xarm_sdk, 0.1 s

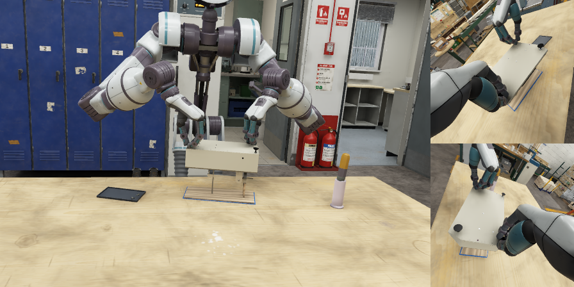R 660 -133 211, -9 0 -100, 49 87 -5, 0, tips 22 47 152, 33 67 153, 9 67 154. L 590 112 206, -9 0 -100, -77 64 7, 0, tips 21 -48 152, 33 -63 153, 9 -63 153. Base. Camera 1963 -282 532, -95 18 -24, 17 98 6
right.set_servo_cartesian([659.5, -132.7, 210.7, -177.4, -4.8, 150.3])
right.set_gripper_position(0)
right.move_thumb(21.9, 46.7, 152.2)
right.move_index(33.0, 67.4, 152.9)
right.move_middle(9.1, 66.7, 153.8)
left.set_servo_cartesian([590.3, 112.3, 205.9, 176.0, -3.2, -129.4])
left.set_gripper_position(0)
left.move_thumb(21.3, -47.7, 152.3)
left.move_index(32.7, -62.6, 153.1)
left.move_middle(8.5, -62.8, 152.7)
base.move(0.0, 0.0, 0.0)

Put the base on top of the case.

right.set_servo_cartesian([659.1, -131.9, 209.6, -177.4, -4.8, 150.3])
right.move_thumb(22.8, 55.2, 149.6)
right.move_index(32.9, 65.7, 152.2)
right.move_middle(8.8, 63.1, 152.1)
left.set_servo_cartesian([589.5, 111.8, 204.2, 175.8, -3.3, -129.4])
left.move_thumb(22.3, -56.6, 149.3)
left.move_index(32.1, -60.5, 152.4)
left.move_middle(8.0, -60.6, 151.5)
base.move(0.1, 0.0, 0.0)
